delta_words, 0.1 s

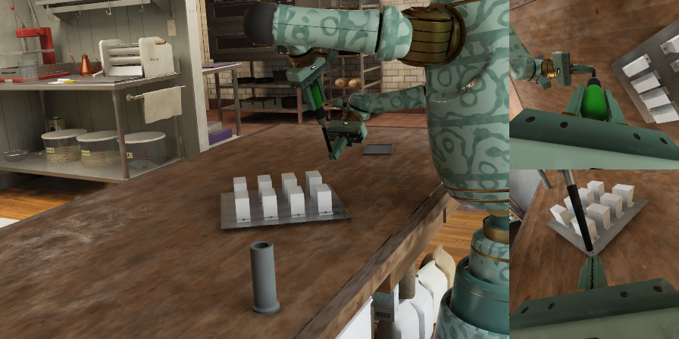R 202 395 1647, -49 54 -68, -81 0 59, 2. L 152 227 1575, 25 92 31, -68 39 -62, 34. Base. Camera 476, -2 25 97, 100 7 0

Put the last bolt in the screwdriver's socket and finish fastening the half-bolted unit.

R right 0 close 2 L right 1 down 3 away 3 tipaway 0 close 33
